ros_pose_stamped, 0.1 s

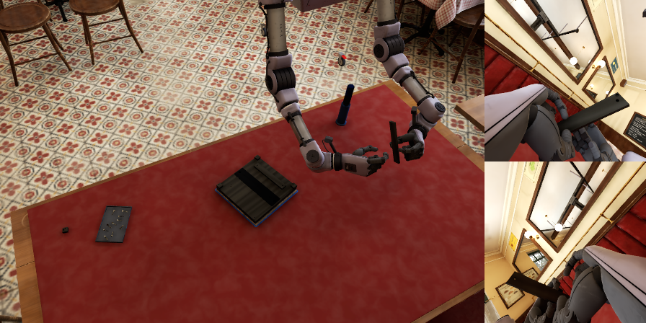R 556 -58 231, 5 99 9, 94 -8 33, 21, tips 15 21 109, 23 71 110, 5 43 74, -11 40 66, -27 37 60. L 567 -8 225, -8 -99 -11, -94 12 -33, 9, tips 15 -29 109, 22 -61 110, 5 -45 63, -12 -43 56, -28 -40 51. Base. Camera 1107 -861 1205, -57 28 -77, 44 90 0
right_pose: {position: {x: 0.5561, y: -0.0576, z: 0.2315}, orientation: {x: -0.403, y: -0.540, z: -0.614, w: 0.412}}
right_gripper: {position: 0.0209}
right_thumb: {thumb_x: 0.0151, thumb_y: 0.0215, thumb_z: 0.1087}
right_index: {index_x: 0.0231, index_y: 0.0714, index_z: 0.1101}
right_middle: {middle_x: 0.0050, middle_y: 0.0434, middle_z: 0.0741}
right_ring: {ring_x: -0.0113, ring_y: 0.0403, ring_z: 0.0661}
right_little: {little_x: -0.0270, little_y: 0.0373, little_z: 0.0596}
left_pose: {position: {x: 0.5671, y: -0.0083, z: 0.2253}, orientation: {x: 0.404, y: -0.626, z: 0.529, w: 0.407}}
left_gripper: {position: 0.0089}
left_thumb: {thumb_x: 0.0149, thumb_y: -0.0290, thumb_z: 0.1089}
left_index: {index_x: 0.0221, index_y: -0.0611, index_z: 0.1101}
left_middle: {middle_x: 0.0050, middle_y: -0.0449, middle_z: 0.0626}
left_ring: {ring_x: -0.0118, ring_y: -0.0428, ring_z: 0.0557}
left_little: {little_x: -0.0277, little_y: -0.0401, little_z: 0.0512}
base: {forward: 0.0000, left: 0.0000, turn_left: 0.000}

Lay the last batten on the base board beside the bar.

right_pose: {position: {x: 0.5558, y: -0.0525, z: 0.2345}, orientation: {x: -0.403, y: -0.539, z: -0.614, w: 0.412}}
right_thumb: {thumb_x: 0.0152, thumb_y: 0.0214, thumb_z: 0.1087}
right_index: {index_x: 0.0226, index_y: 0.0707, index_z: 0.1103}
right_middle: {middle_x: 0.0050, middle_y: 0.0432, middle_z: 0.0738}
right_ring: {ring_x: -0.0116, ring_y: 0.0398, ring_z: 0.0654}
right_little: {little_x: -0.0272, little_y: 0.0372, little_z: 0.0589}
left_pose: {position: {x: 0.5671, y: -0.0083, z: 0.2255}, orientation: {x: 0.404, y: -0.626, z: 0.529, w: 0.407}}
left_gripper: {position: 0.0000}
left_thumb: {thumb_x: 0.0196, thumb_y: -0.0508, thumb_z: 0.0969}
left_index: {index_x: 0.0211, index_y: -0.0410, index_z: 0.0970}
left_middle: {middle_x: 0.0050, middle_y: -0.0441, middle_z: 0.0632}
left_ring: {ring_x: -0.0116, ring_y: -0.0426, ring_z: 0.0560}
left_little: {little_x: -0.0273, little_y: -0.0394, little_z: 0.0518}
